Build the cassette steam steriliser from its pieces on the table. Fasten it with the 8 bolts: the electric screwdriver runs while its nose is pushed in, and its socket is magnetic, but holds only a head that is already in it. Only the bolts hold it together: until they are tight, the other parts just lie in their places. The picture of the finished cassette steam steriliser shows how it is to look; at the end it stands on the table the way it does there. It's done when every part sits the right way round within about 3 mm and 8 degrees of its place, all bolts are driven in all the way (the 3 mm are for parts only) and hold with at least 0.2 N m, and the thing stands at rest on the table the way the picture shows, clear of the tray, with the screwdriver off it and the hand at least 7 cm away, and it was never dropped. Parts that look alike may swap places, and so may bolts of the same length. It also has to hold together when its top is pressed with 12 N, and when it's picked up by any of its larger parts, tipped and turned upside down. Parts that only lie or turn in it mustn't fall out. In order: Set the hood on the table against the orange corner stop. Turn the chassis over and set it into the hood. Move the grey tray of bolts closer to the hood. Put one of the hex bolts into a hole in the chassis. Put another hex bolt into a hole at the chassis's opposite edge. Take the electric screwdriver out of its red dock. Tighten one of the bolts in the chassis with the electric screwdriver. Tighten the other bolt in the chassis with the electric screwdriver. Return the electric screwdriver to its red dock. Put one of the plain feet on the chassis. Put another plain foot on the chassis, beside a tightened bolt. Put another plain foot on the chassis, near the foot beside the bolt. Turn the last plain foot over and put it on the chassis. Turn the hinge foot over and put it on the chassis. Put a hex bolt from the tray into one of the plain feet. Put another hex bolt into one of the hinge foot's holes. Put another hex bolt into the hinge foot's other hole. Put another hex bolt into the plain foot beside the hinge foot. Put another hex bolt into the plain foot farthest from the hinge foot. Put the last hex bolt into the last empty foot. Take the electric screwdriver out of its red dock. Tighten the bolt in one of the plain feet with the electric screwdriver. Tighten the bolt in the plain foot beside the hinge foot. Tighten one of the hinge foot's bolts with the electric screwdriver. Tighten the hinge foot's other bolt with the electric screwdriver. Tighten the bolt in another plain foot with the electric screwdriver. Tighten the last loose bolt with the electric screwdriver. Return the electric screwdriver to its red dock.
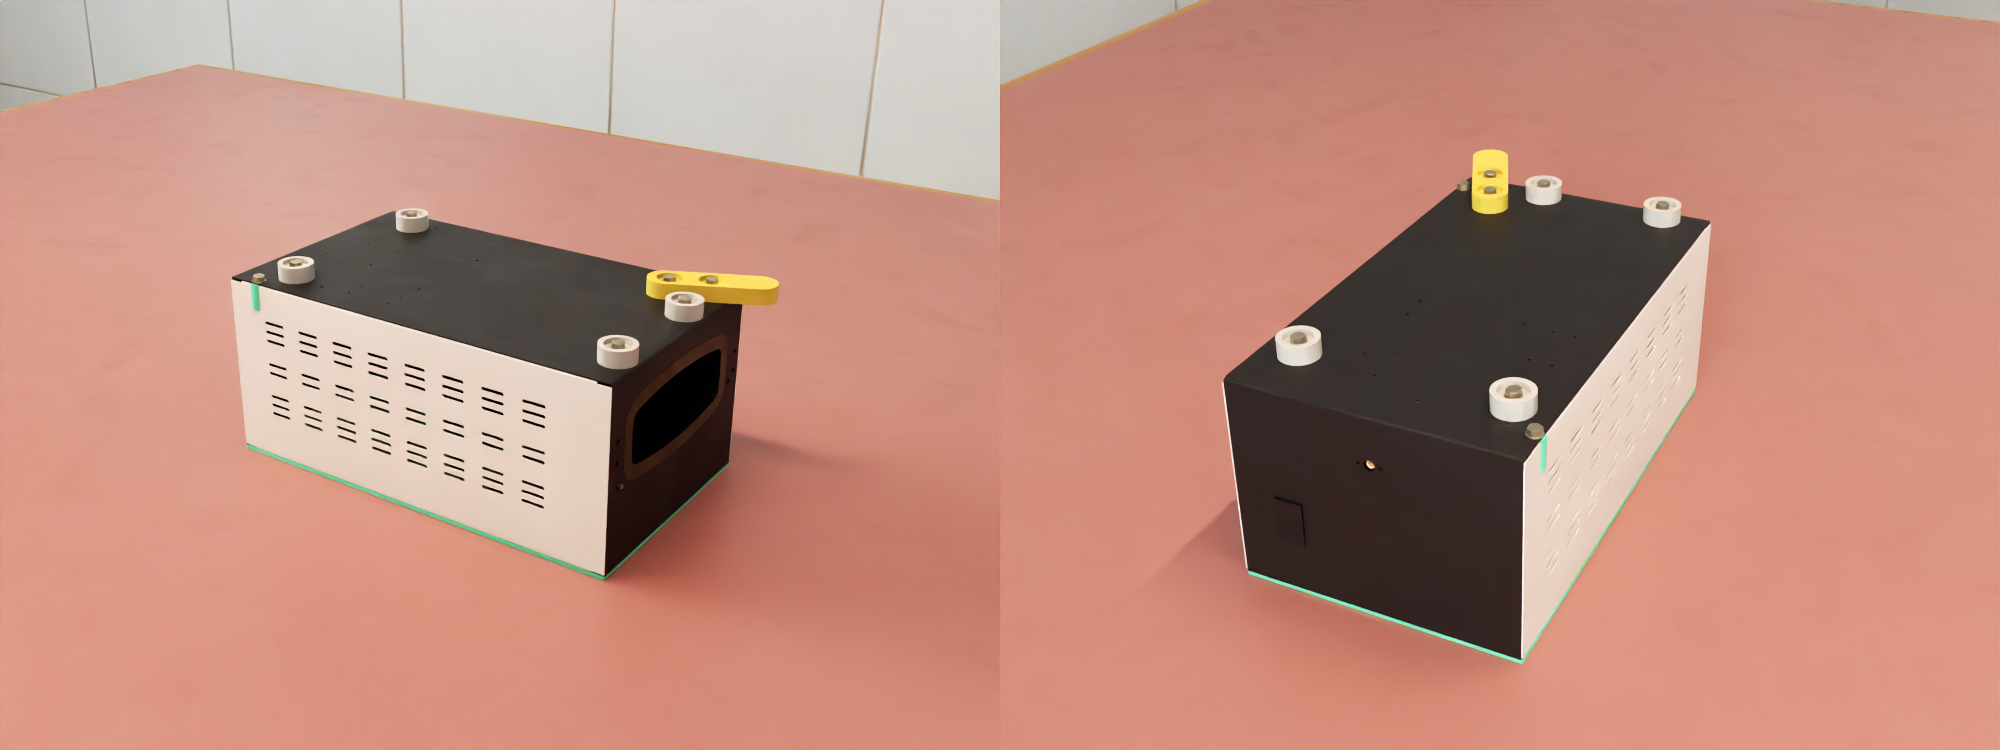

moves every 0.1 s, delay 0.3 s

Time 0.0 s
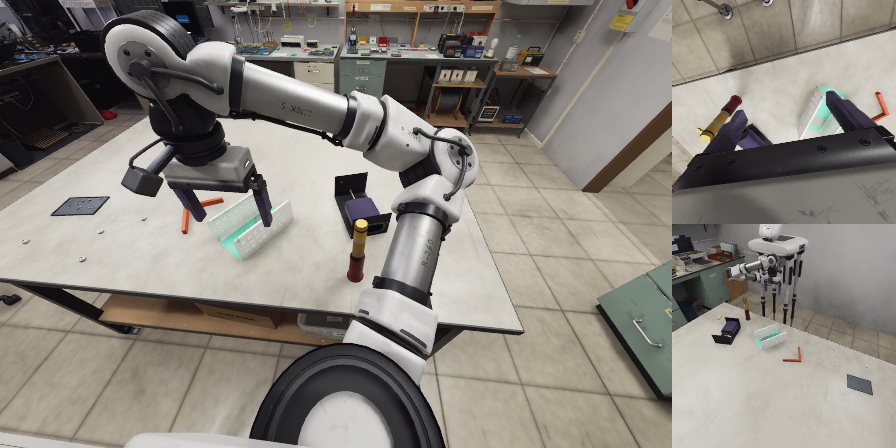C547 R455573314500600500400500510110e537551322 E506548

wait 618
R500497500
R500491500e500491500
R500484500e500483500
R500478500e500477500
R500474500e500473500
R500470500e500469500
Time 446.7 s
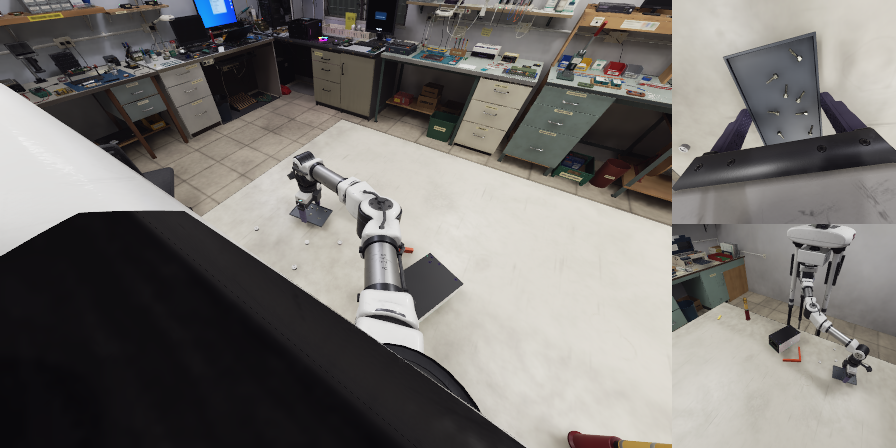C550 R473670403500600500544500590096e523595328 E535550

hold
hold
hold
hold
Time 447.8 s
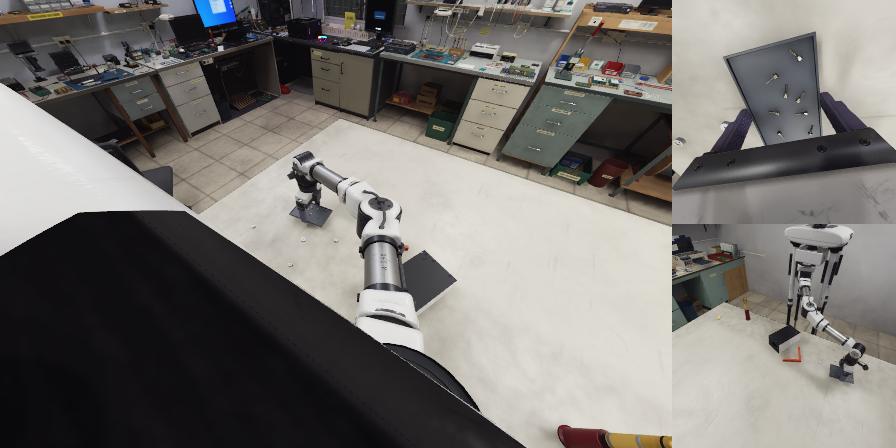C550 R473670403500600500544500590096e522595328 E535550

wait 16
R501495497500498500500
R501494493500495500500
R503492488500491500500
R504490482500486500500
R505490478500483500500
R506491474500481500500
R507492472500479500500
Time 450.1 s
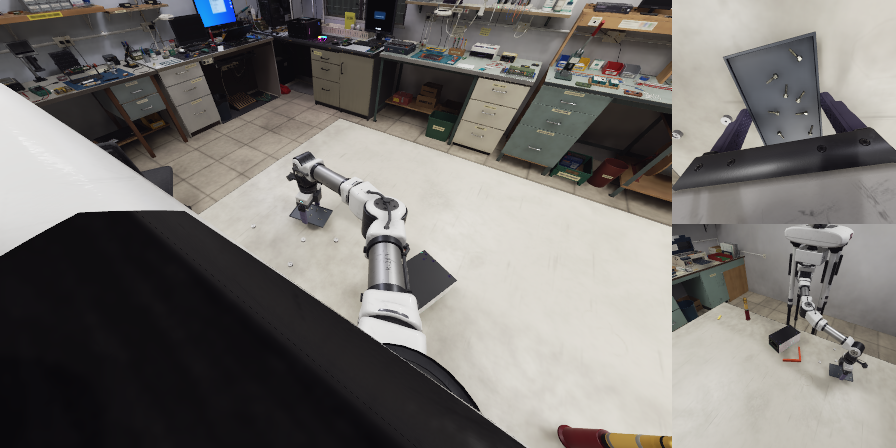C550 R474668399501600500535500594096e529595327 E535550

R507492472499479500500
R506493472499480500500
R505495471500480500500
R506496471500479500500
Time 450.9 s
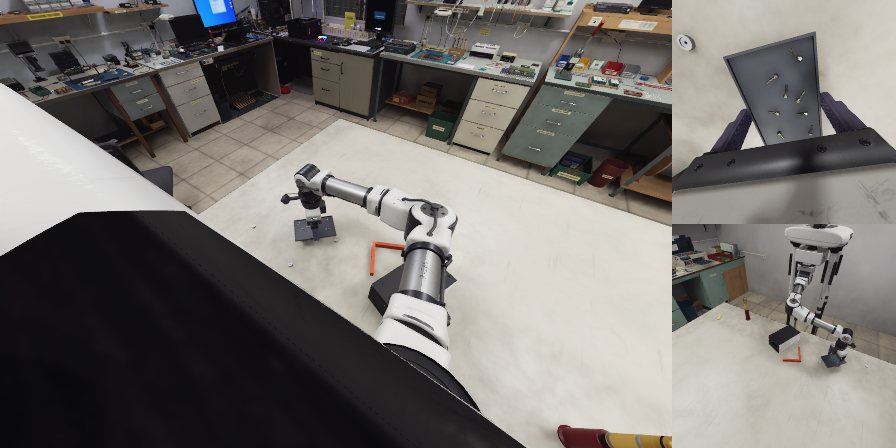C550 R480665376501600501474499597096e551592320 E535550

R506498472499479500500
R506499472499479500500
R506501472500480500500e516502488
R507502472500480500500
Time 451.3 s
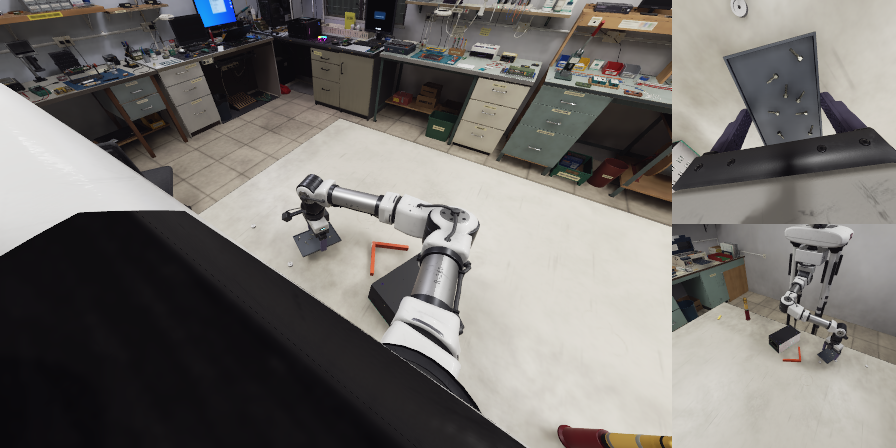C550 R483665364501600501446500584096e558591315 E535550

R506502472500480501500
R506504475499482500500
R505507479499484500500
R504508485500488500500
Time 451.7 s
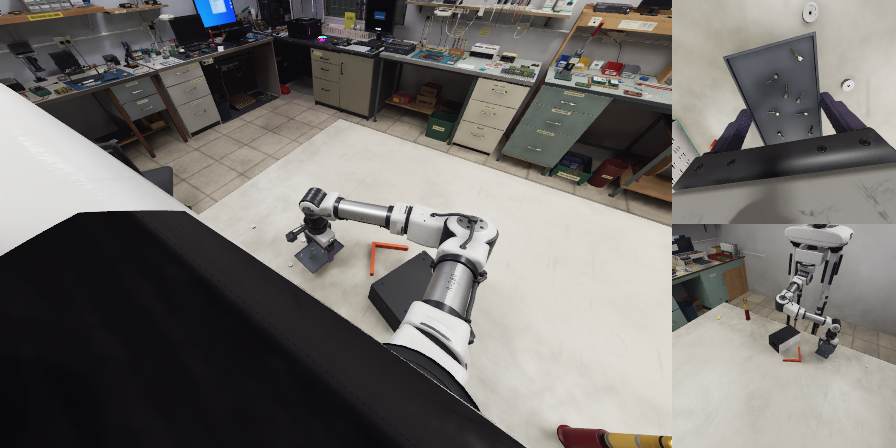C550 R485667352500600501423500564096e565592310 E535550

R502508490500493500500
R501506495500497500500
R500503498500499500500
R500500499
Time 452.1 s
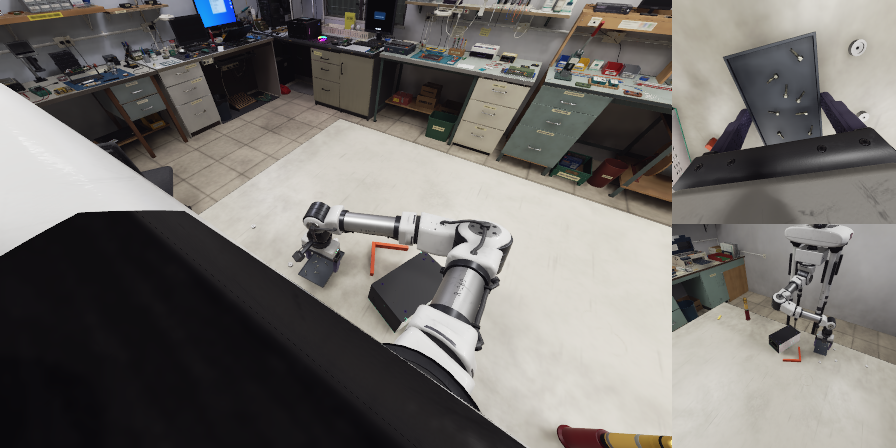C550 R487671344500600501411500546096e568592308 E535550

hold
hold
hold
hold
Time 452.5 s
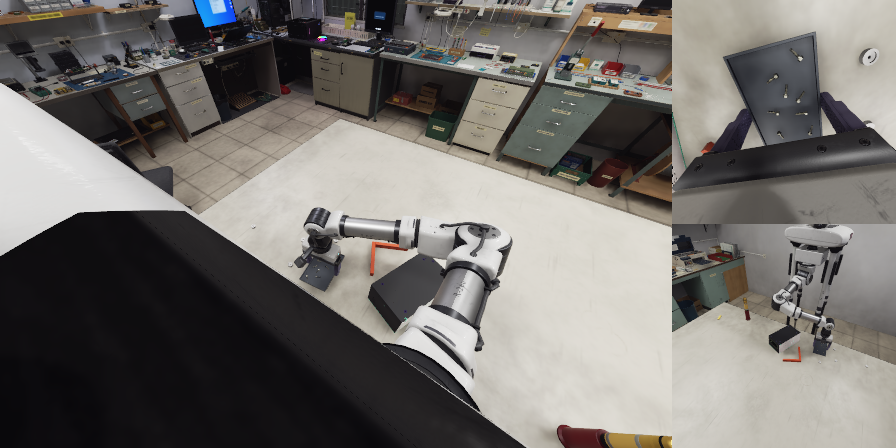C550 R488674343500600501410500544096e568593308 E535550

R500497500
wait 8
R500498500
R500499500
R500501500
R500501500
R500502499
R499502499
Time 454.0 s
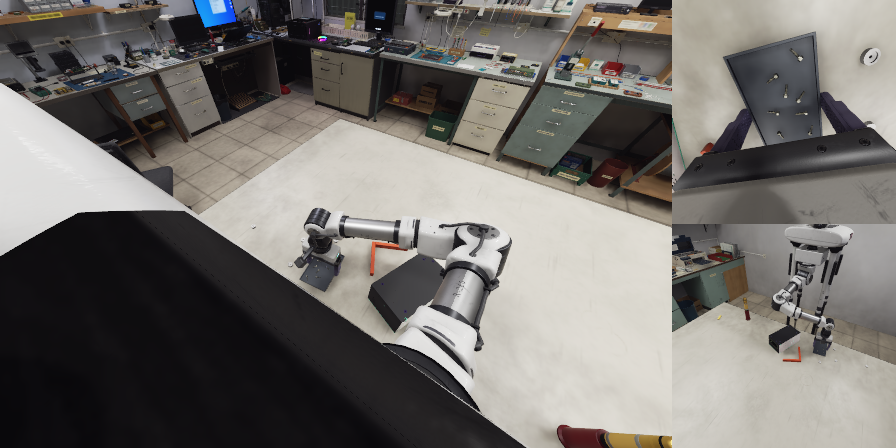C550 R488674343500600501410500544096e568593308 E535550

R499501500
R500501501
R500501500
R500501500
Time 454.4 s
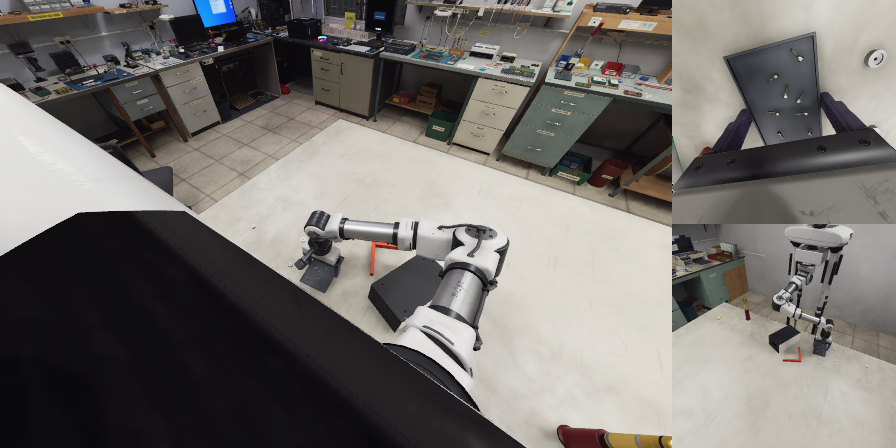C550 R487676343500600501410500544096e567594308 E535550

R500501500
R500497500
hold
hold
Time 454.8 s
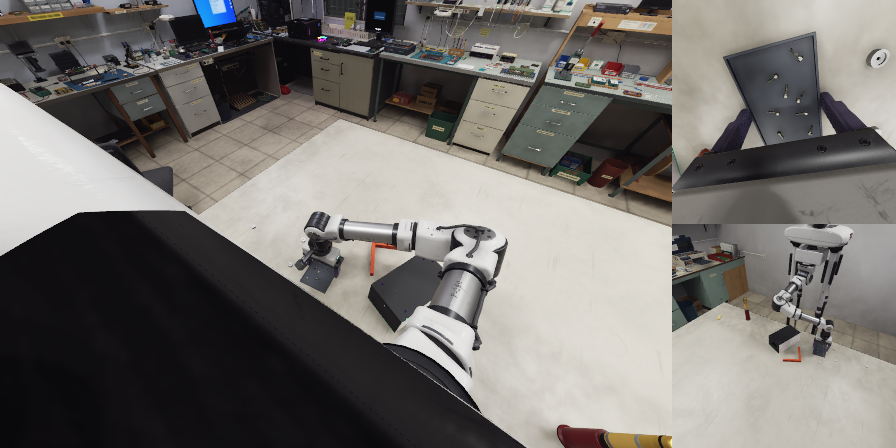C550 R487677344500600501410500544096e567595308 E535550

hold
hold
hold
hold
hold
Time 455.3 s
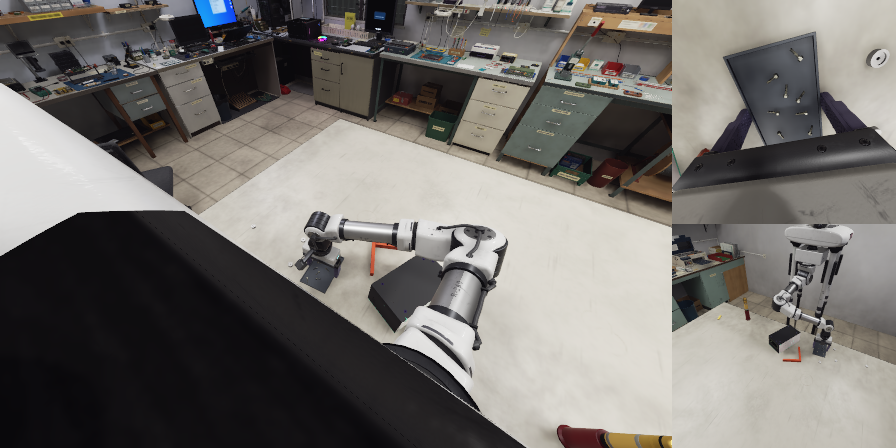C550 R487677343500600501410500544096e567595308 E535550

hold
hold
hold
R500500500500500500514
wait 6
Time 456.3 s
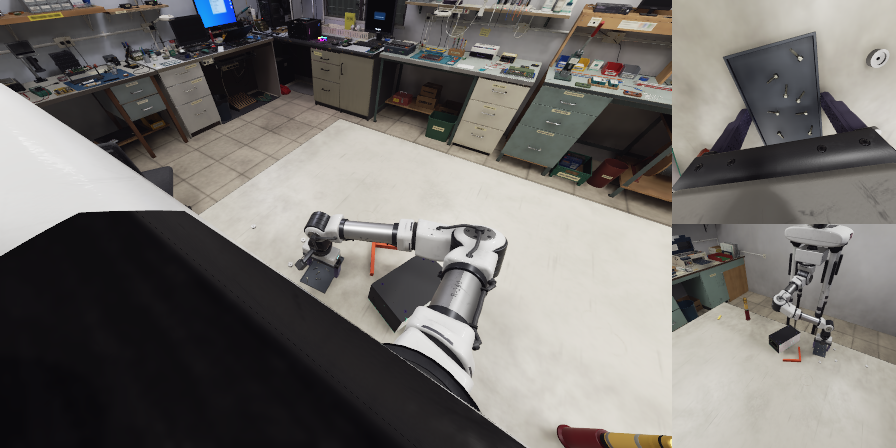C550 R487677344500600501410500544110e567595308 E535550

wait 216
R500497500
R500494500
R501489502501498500500
R504484504501497500460
R508482509502494499460
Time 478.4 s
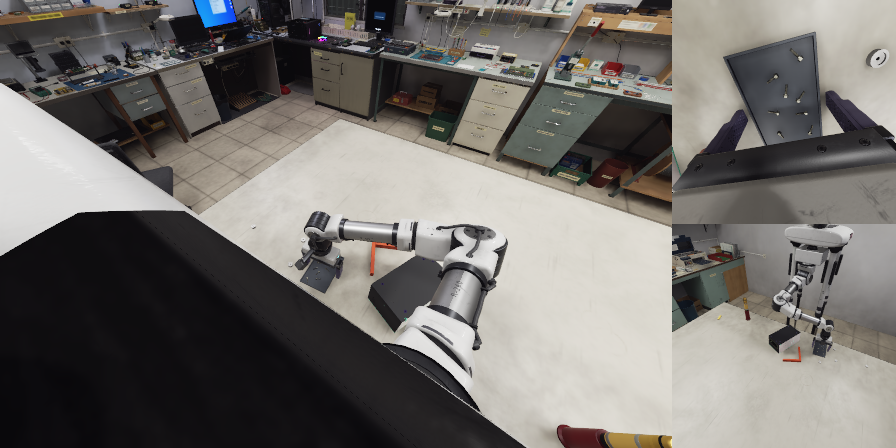C550 R487676343500600501410500544110e567594308 E535550

R513484514503491498460
R515489517504489499500
R515494518504489499460
R513498515503491499460
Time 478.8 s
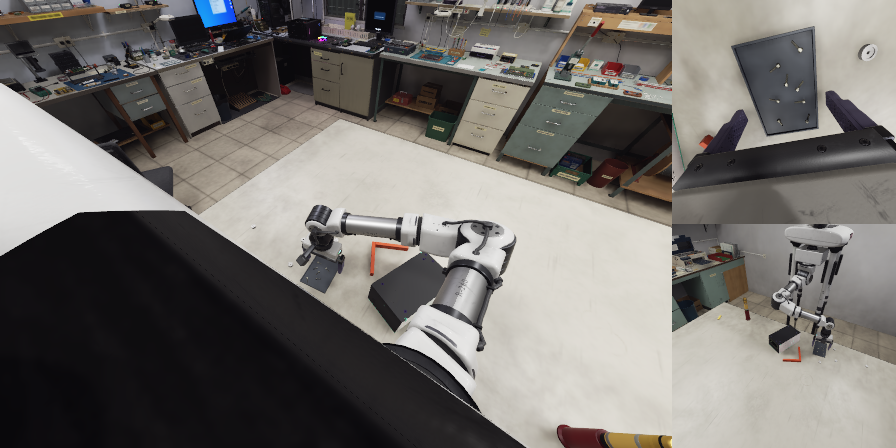C550 R490670346501600503407500538103e569589308 E535550

R509500510502494499460
R505501505501497499460
R501501502500499500472
R500500500500500500500
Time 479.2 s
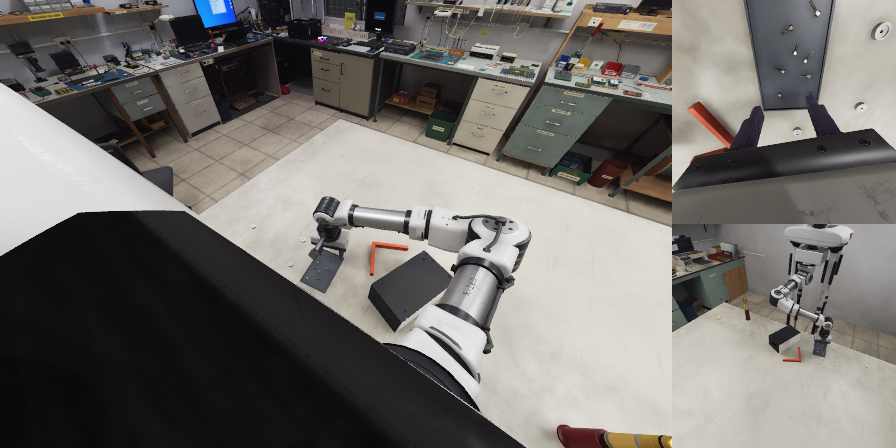C550 R496668353502600508403500524045e571585306 E535550

hold
R500500500
hold
hold
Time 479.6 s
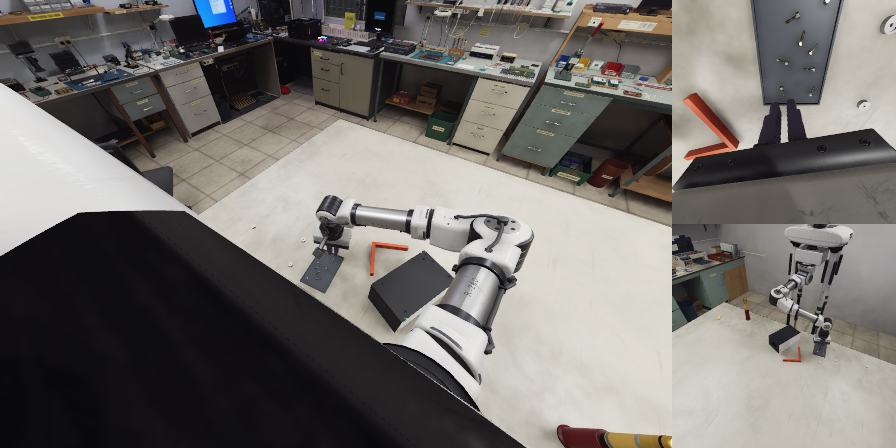C550 R497668354502600509403500523010e571585306 E535550

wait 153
R499501499
R499502497
R499504496
R500504496
R499504496
R499504496
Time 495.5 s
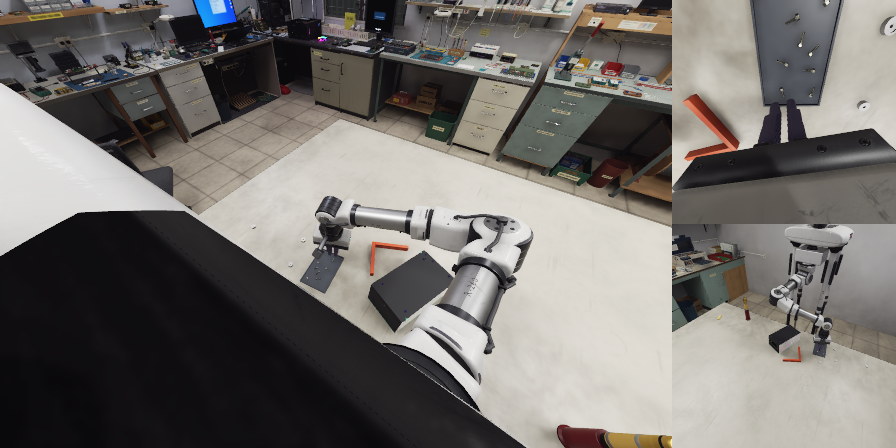C550 R496668353502600509403500523010e571586306 E535550

R499505496500499500500
R500504496
R499504497
R499504497
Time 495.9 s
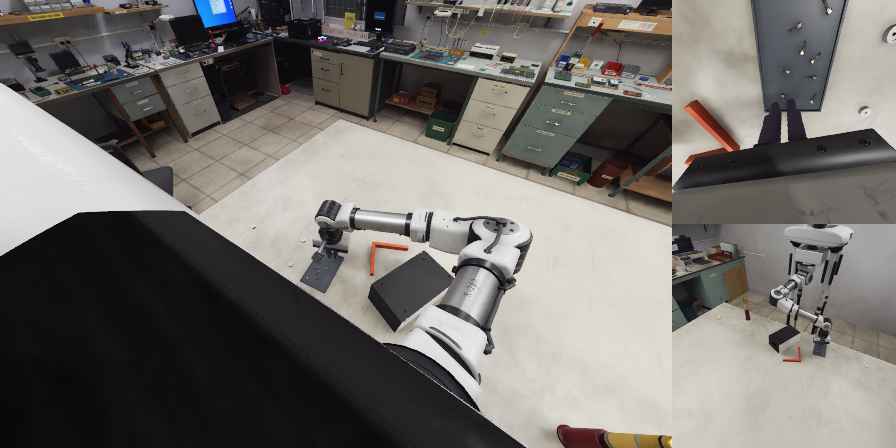C550 R496670351502600509403500522010e572587306 E535550

R499504496
R500504496e501506498
R500505497
R500505499
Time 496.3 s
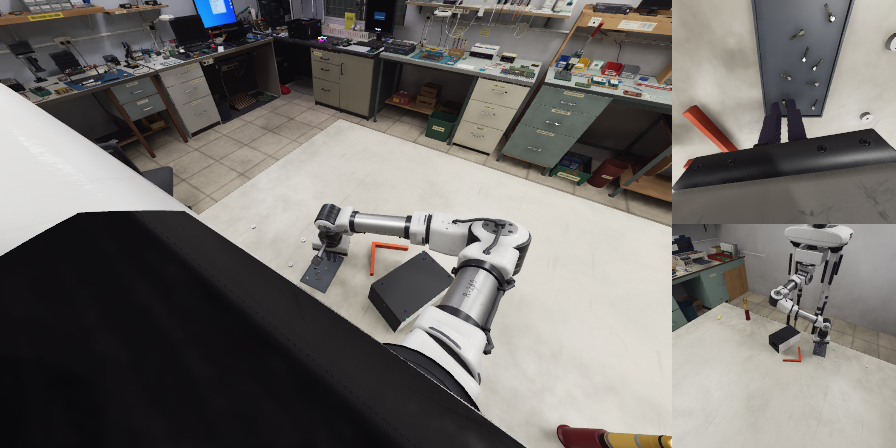C550 R496672350502600509402500522010e572587305 E535550

R499506500
R499506500
R500505500
R501504500
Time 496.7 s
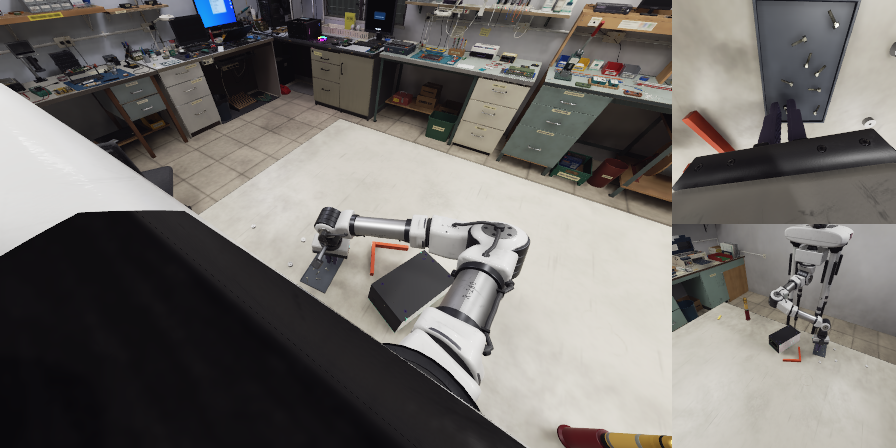C550 R496674349502600509402500522010e572589305 E535550

R500503500
R500503500
R500503500
R500502500
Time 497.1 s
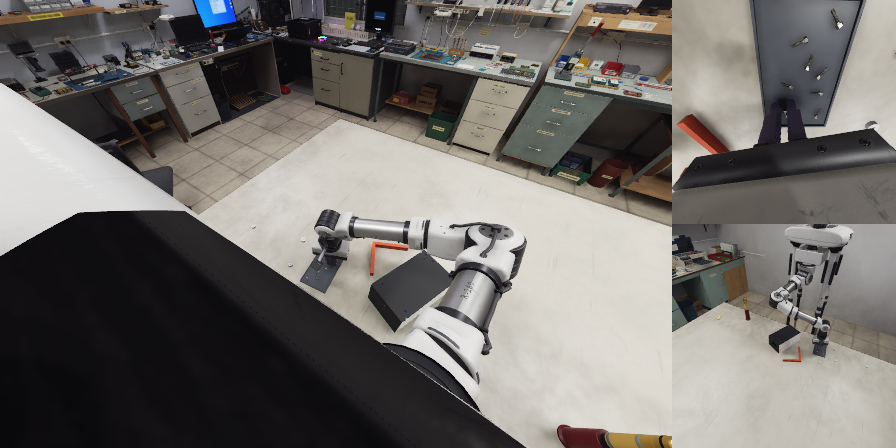C550 R495676349502600509402500522010e571590305 E535550

R500500500
hold
hold
hold
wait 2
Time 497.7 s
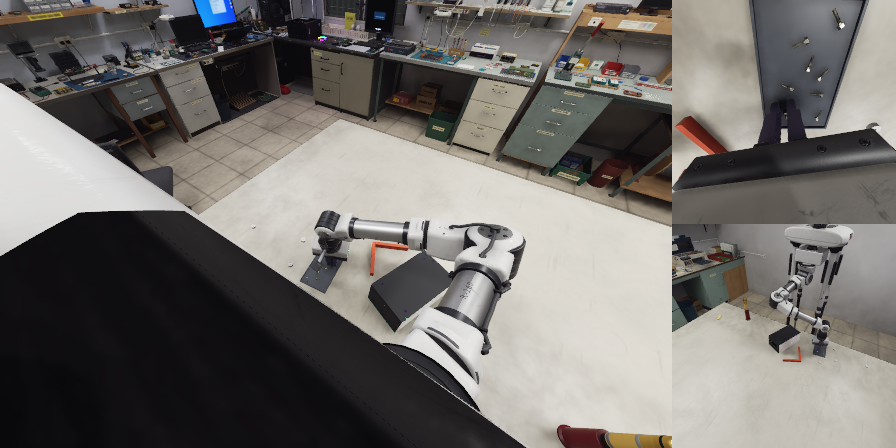C550 R495677349502600509402500522010e571591305 E535550

hold
hold
hold
hold
hold
hold
R500500500500500500490
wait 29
R500498501
R500495500
R500492500
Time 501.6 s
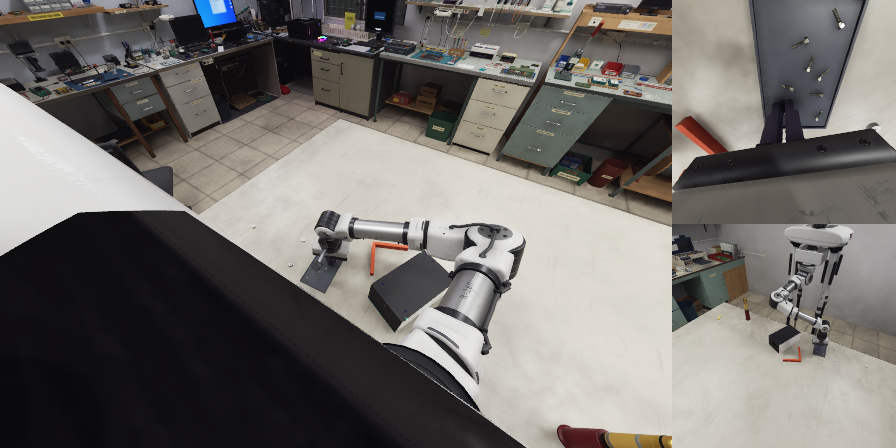C550 R495677349502600509402500522006e571591305 E535550

R501488500500501502500
R503484499498504504500
R507480497496508508500
R512477496495513512500
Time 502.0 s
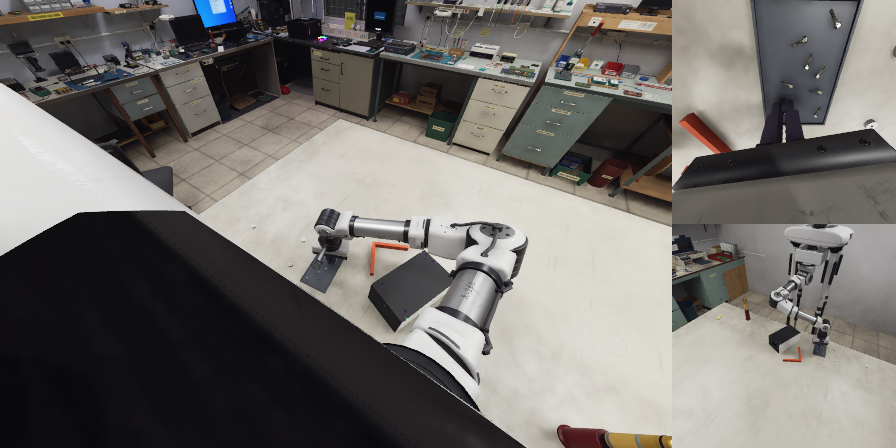C550 R496673349501600509403499522006e572589305 E535550

R517476495493516515500
R520477495492518518500
R523478495492520519500
R526480495491520519500
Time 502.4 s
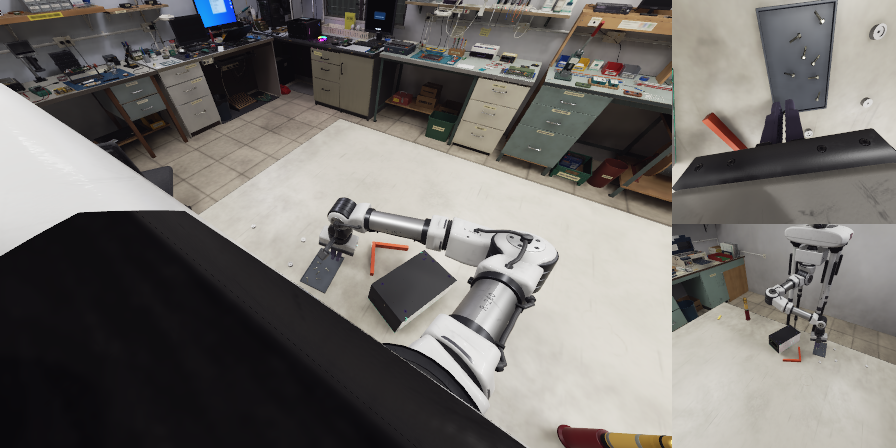C550 R500664347486599503409486539006e581588295 E535550

R528483495491520520500
R529485495492520520500
R529487495492519519500e510524453
R530488495492519519500
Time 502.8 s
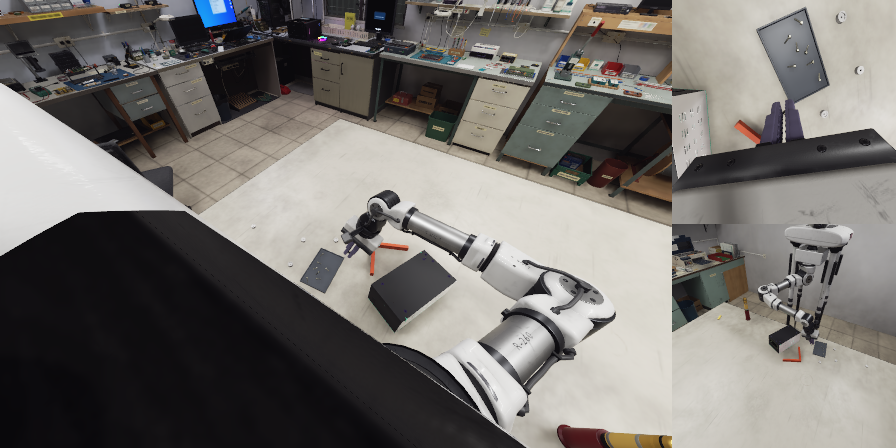C550 R513654345455589499436468569006e591594275 E535550

R531490495491520519500
R533491496491520519500
R533492497492519519500
R533492497492519519500
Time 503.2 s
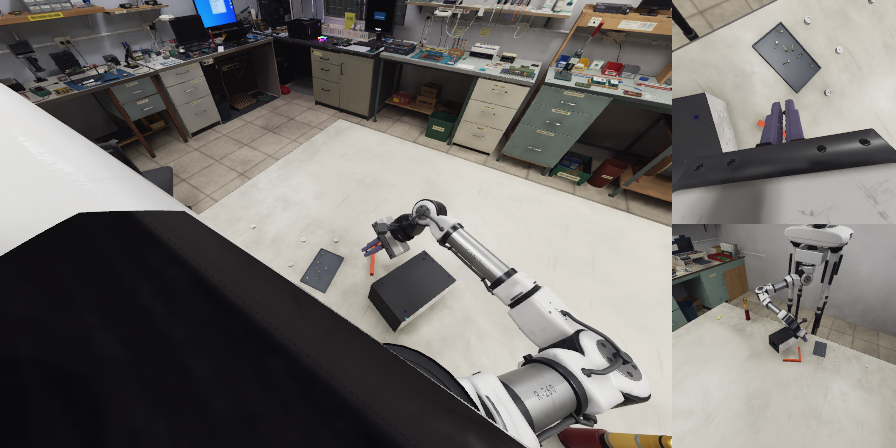C550 R525650343435575505465464586006e594604255 E535550

R533493497491520519500
R534494497491520519500
R535495497492520519500
R535496498492520519500
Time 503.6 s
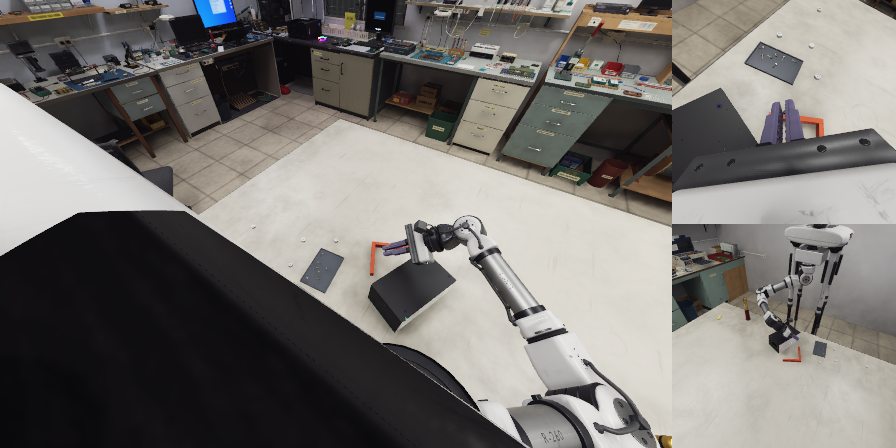C550 R539646342419556518501471596006e593612241 E535550

R533497499492519519500
R531498499493517517500
R526500499495513513500
R518500499496509508500
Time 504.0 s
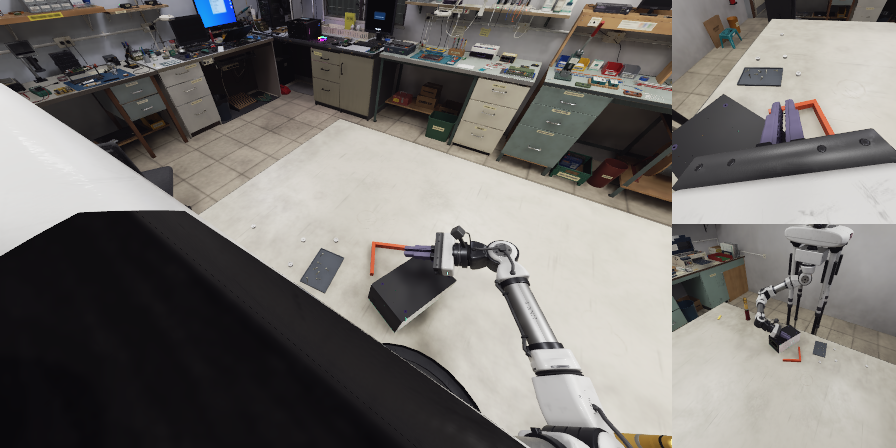C550 R554644341414535538536488593006e588619230 E535550

R509500499498505505500
R504500499499502502500
hold
hold
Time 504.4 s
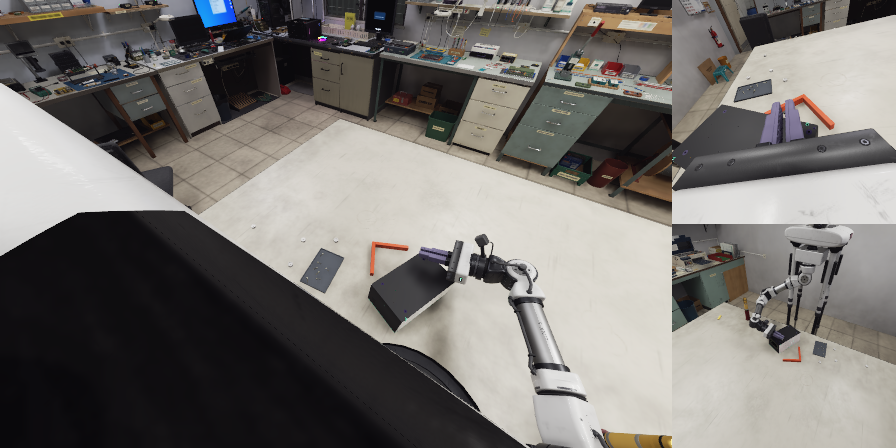C550 R562644340416525548550500587006e586623225 E535550

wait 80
R500501501
R501501502
R502502503
R503502504
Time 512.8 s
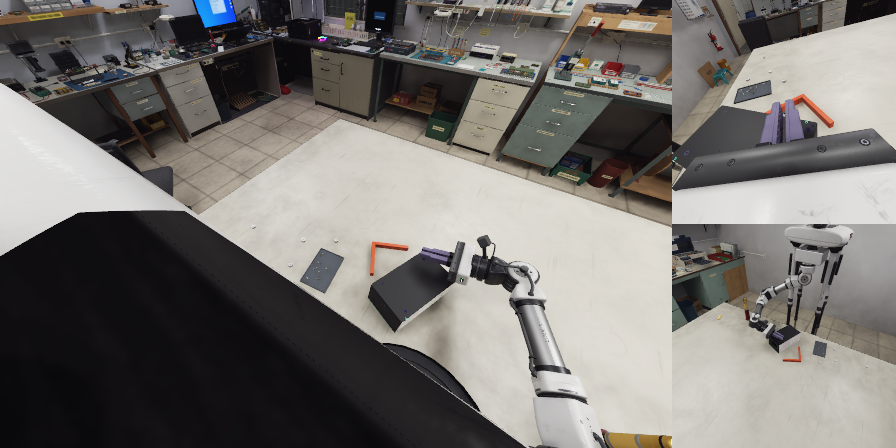C550 R562644340416525549550500587006e586623225 E535550

R503502504
R503502504
R502502504
R502502504501501500500
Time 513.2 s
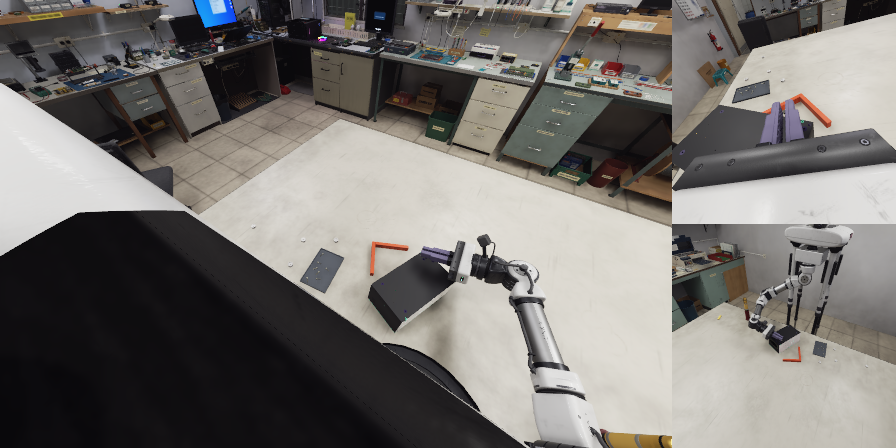C550 R564645342416525548550500587006e586623227 E535550

R503502504
R503503504
R502503504
R502502503
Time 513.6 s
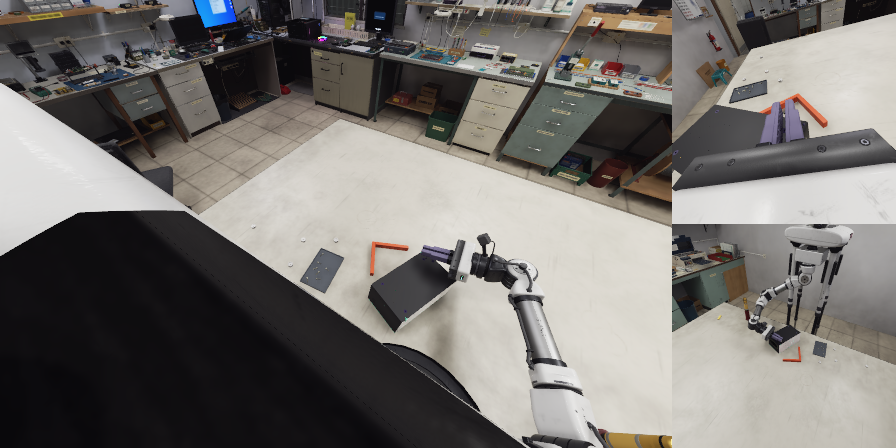C550 R565646343417525549551500586006e586623229 E535550

R501502501
R501503500
R500503500
R500502500
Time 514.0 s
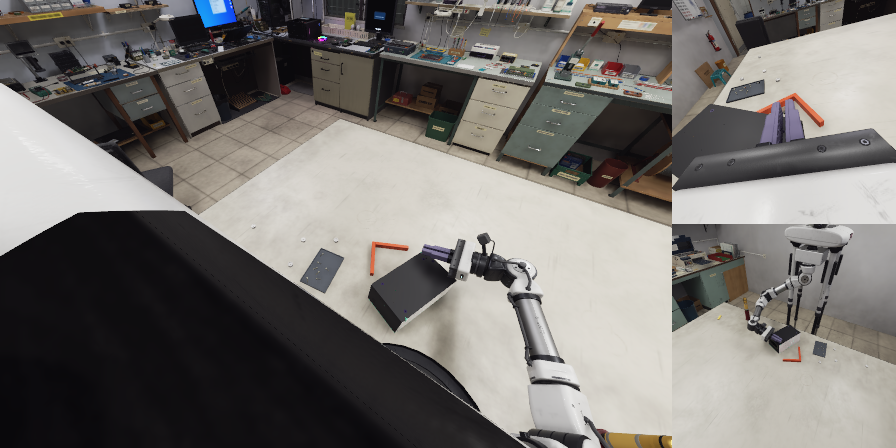C550 R565647345417525549551499586006e586623230 E535550

hold
R500501500
hold
R500501500
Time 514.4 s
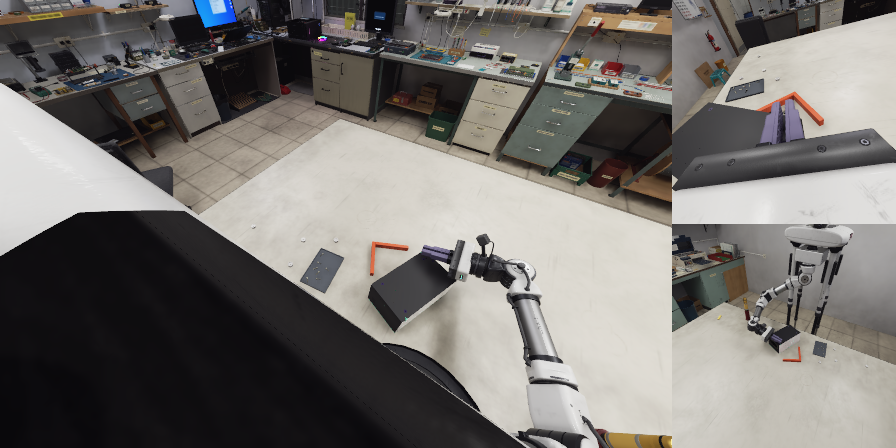C550 R565648345417525549551500586006e586624230 E535550

hold
hold
R500501500
hold
hold
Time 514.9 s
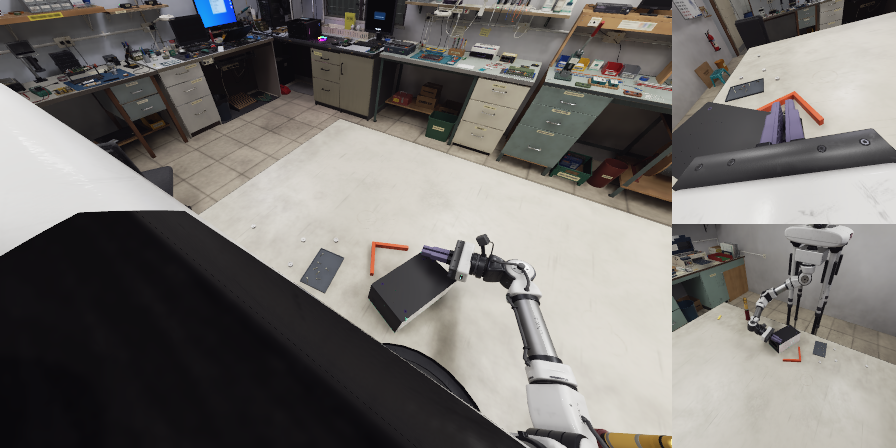C550 R565648345417524549551499586006e586624230 E535550

R500500500
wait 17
R500499501
R500499502
R501499503
hold
R500500502
hold
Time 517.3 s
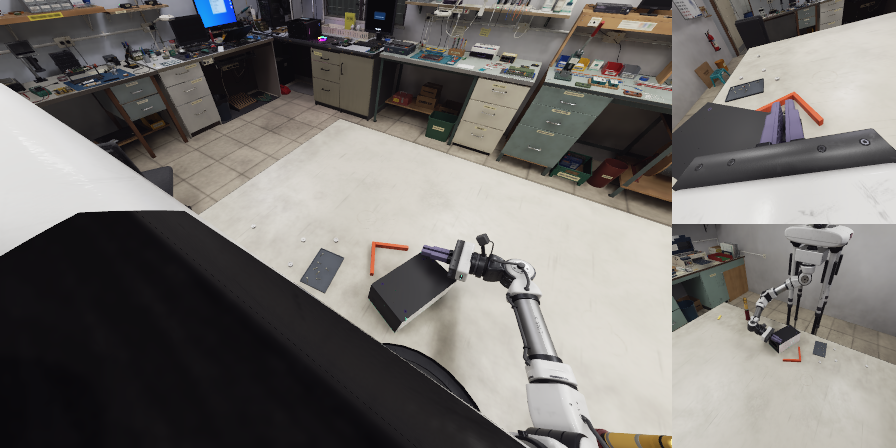C550 R565648345417525549551500586006e586624231 E535550

hold
hold
hold
hold
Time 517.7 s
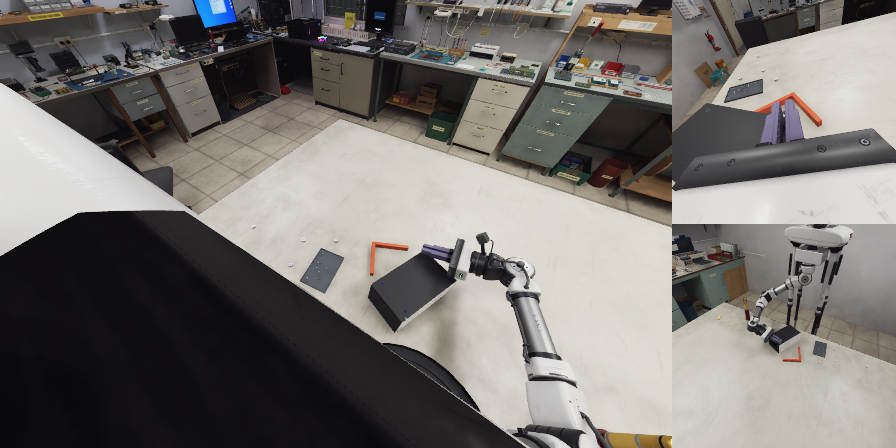C550 R566648346417525549551500586006e586624232 E535550

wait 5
R501501500
R500502500
hold
R500502500
hold
R501501500
R501501500
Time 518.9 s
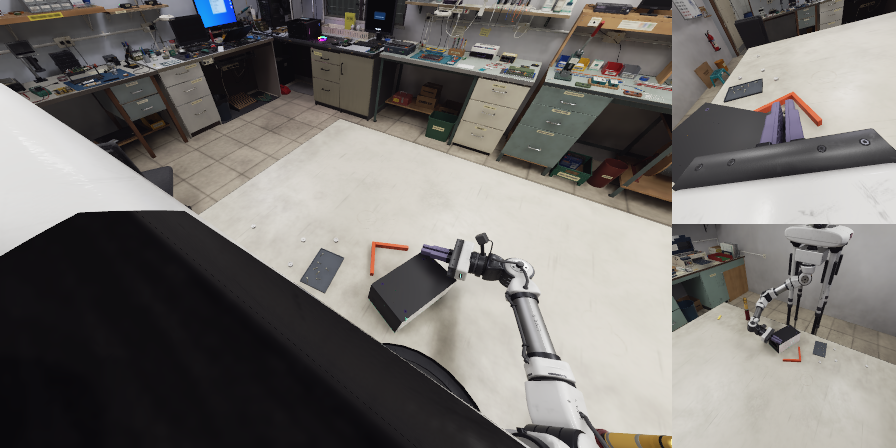C550 R566649346417525549551499586006e586624232 E535550

R500502500
hold
R499501501
R499501500
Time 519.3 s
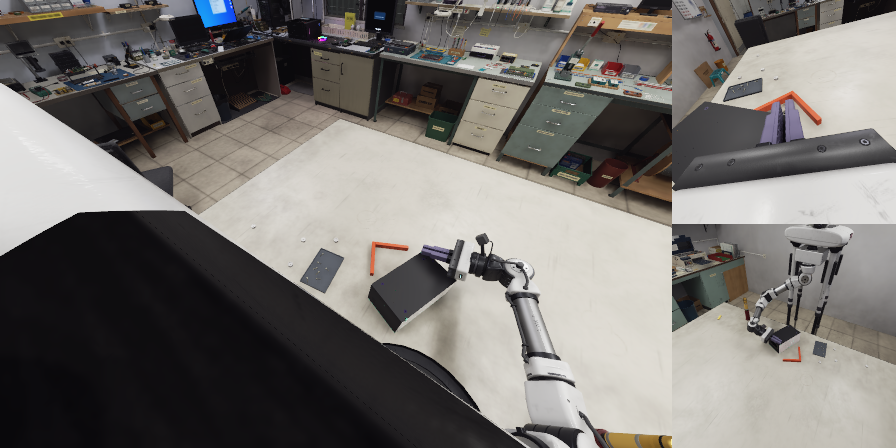C550 R566649346417525549551499586006e586624232 E535550

hold
R500501499
R501502500
R501502500
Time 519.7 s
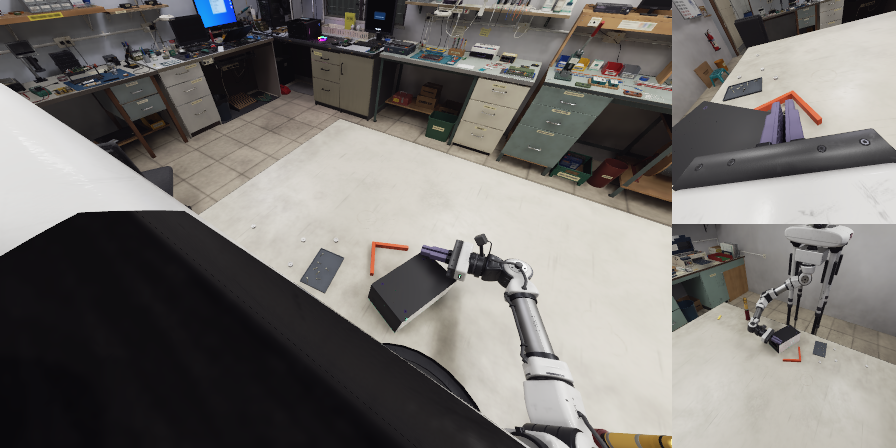C550 R566650346417525549551500586006e586625232 E535550

hold
R500501500
hold
hold
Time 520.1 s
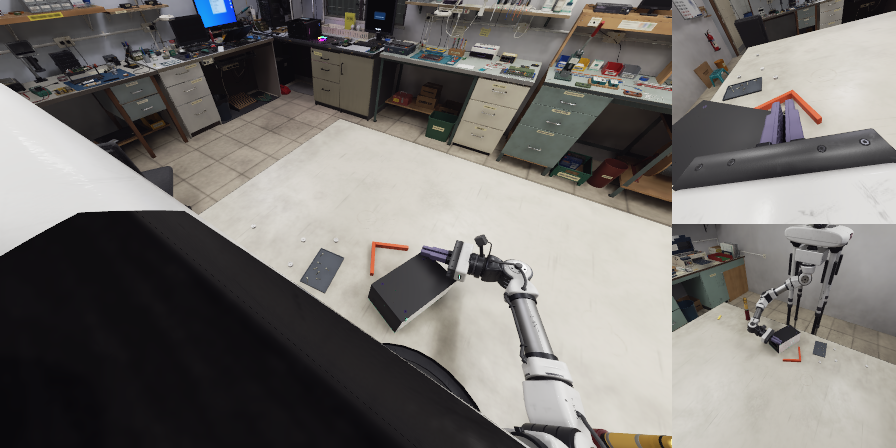C550 R566650346417524550551499586006e585625232 E535550

R500502500
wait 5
Re484524504
hold
hold
hold
hold
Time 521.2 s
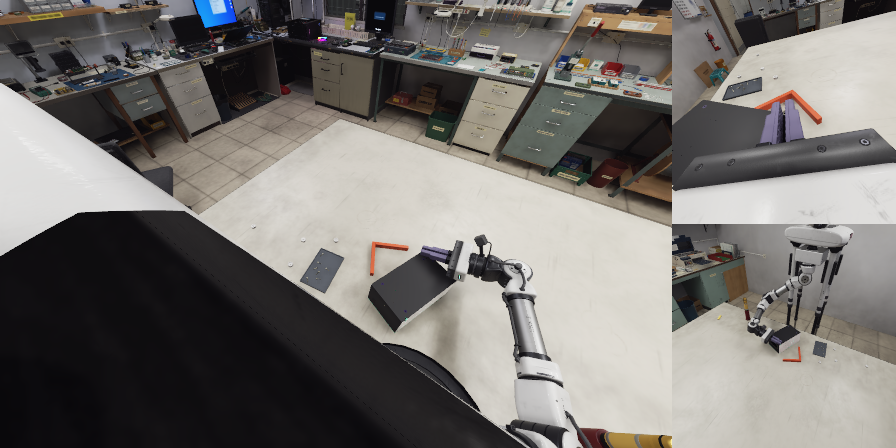C550 R566650346417524549551499586006e581631233 E535550

hold
R500502500499499499515
R500501500499499499507
R500501500500500499500
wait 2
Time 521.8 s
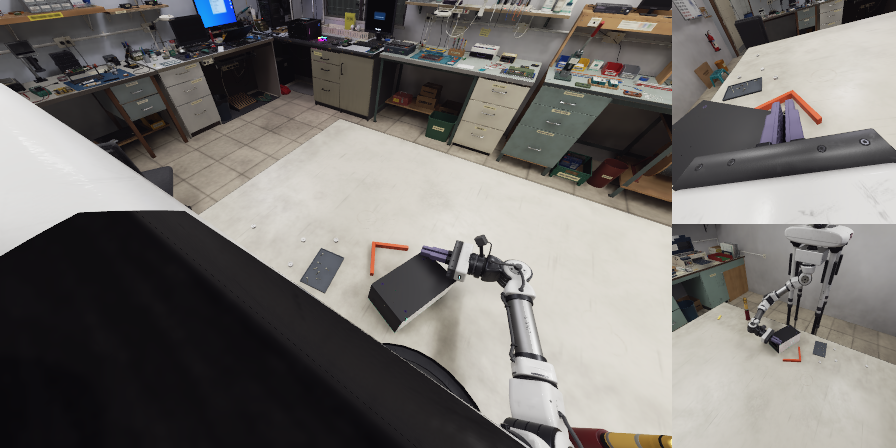C550 R566650346416525549550500586006e582631234 E535550

hold
hold
hold
hold
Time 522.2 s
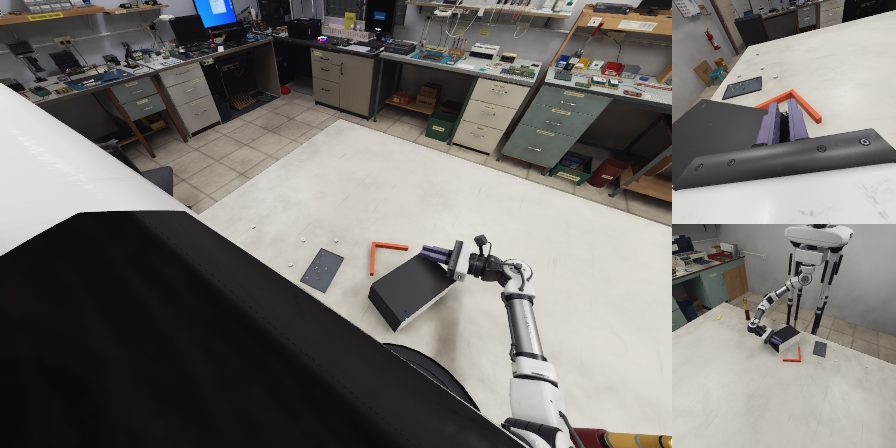C550 R566651346417525549551499586013e581631233 E535550

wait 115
R500499500
R500498500
R500495500
R500492500
R497490500499500499500
R492489500498500498497
R481491501497499495507
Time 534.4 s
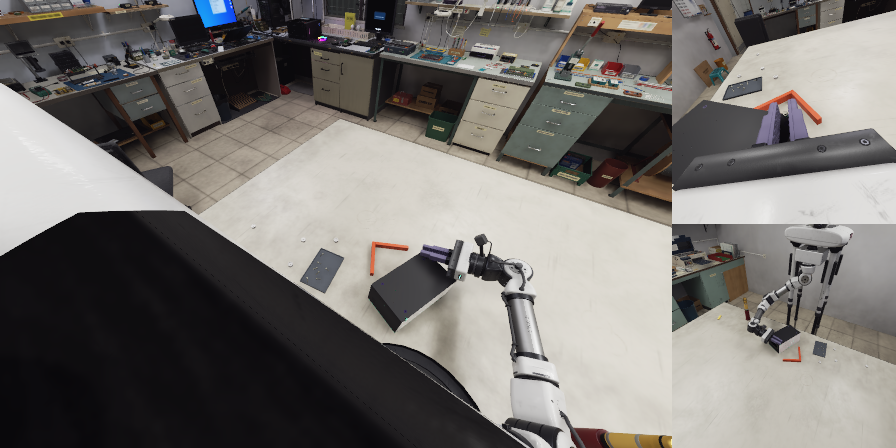C550 R566649346417525549551499586013e582630233 E535550

R471494501496499491500
R462498501494499488500
R455501501493499486500
R452504501492498485500
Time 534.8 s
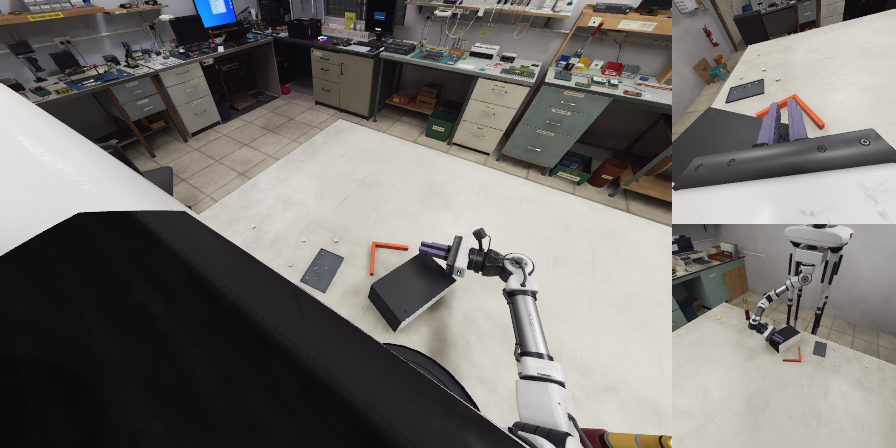C550 R560645346418531547550499587010e584627231 E535550

R452506501492498485500
R452508501492499485500
R453509500492499485500
R454510500492498485500
